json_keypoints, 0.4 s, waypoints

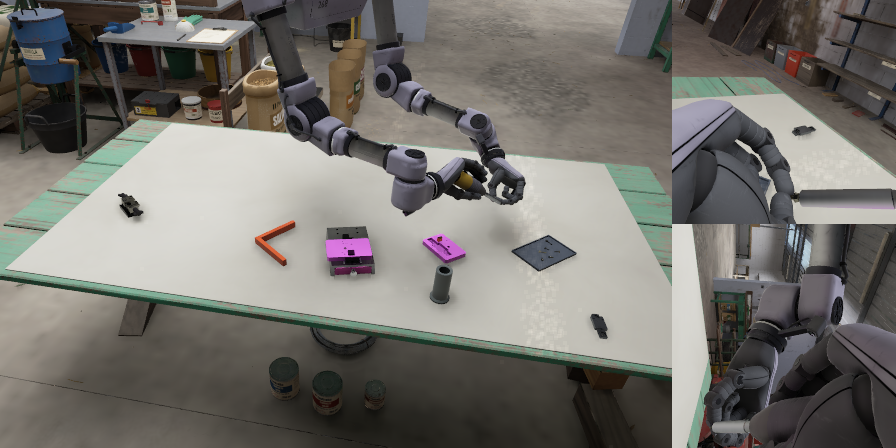R 537 0 203, 67 61 -42, -47 79 40, 26, tips 15 25 124, 22 66 126, 5 66 125, -12 59 122, -31 61 109. L 585 79 133, 20 -75 -64, -98 -20 -7, 0, tips 15 -41 108, 21 -51 109, 5 -45 64, -12 -42 57, -28 -40 52. Base. Camera 939 -1028 827, -52 63 -58, 76 65 1
{"right": {"points": [456.1, -73.8, 252.6, 547.5, -18.2, 193.6, 526.1, 17.6, 211.9], "thumb": [15.1, 25.5, 124.3], "index": [22.2, 66.4, 125.7], "middle": [5.0, 65.7, 124.6], "ring": [-11.9, 59.3, 121.8], "little": [-31.0, 60.8, 109.3]}, "left": {"points": [561.3, 168.2, 209.3, 575.6, 76.7, 132.3, 595.1, 80.8, 133.7], "thumb": [15.3, -40.9, 107.7], "index": [21.2, -51.2, 108.9], "middle": [5.0, -44.6, 64.5], "ring": [-11.7, -42.0, 57.4], "little": [-27.6, -39.6, 52.3]}, "base": [0.0, 0.0, 0.000]}

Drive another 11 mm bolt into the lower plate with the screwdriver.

{"right": {"points": [456.2, -73.9, 253.4, 544.1, -12.5, 197.3, 529.7, 11.7, 209.5], "thumb": [20.0, 64.5, 107.3], "index": [20.2, 40.8, 115.0], "middle": [4.0, 52.7, 119.6], "ring": [-12.0, 59.3, 121.8], "little": [-31.6, 61.6, 109.4]}, "left": {"points": [560.7, 166.3, 210.3, 575.0, 74.8, 133.3, 594.5, 78.9, 134.7], "thumb": [15.4, -41.9, 107.7], "index": [21.3, -47.8, 106.8], "middle": [5.0, -44.6, 65.5], "ring": [-11.5, -41.3, 58.0], "little": [-27.2, -39.0, 52.5]}, "base": [0.0, -0.1, 0.000]}
